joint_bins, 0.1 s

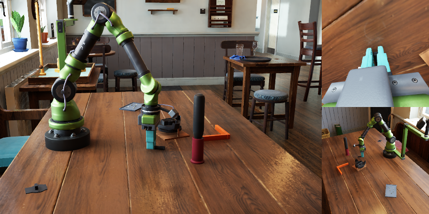R joints -3 25 -24 126 9 38 154, 315 -103 19, 0 0 -100, 31 95 0, 13. Camera 201 -1313 489, 12 96 -26, 99 -12 0

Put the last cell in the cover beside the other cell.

125 124 125 128 123 133 129 21
